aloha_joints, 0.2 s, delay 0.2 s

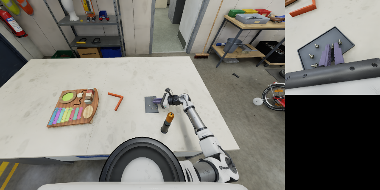R joints 90 58 -99 97 -68 60 -74, 706 -94 22, 33 78 -53, 92 -40 0, 10. Torso joints 660. Base. Head 0 52. Camera 245 0 685, 62 0 -79, 0 -100 0
[1.573, 1.008, -1.723, 1.686, -1.190, 1.045, -1.293, 0.09, 0.660, 0.000, 0.000, 0.000, -0.001, 0.907]

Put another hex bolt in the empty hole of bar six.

[1.564, 1.008, -1.722, 1.683, -1.191, 1.041, -1.289, 0.07, 0.660, 0.000, 0.000, 0.000, -0.002, 0.907]
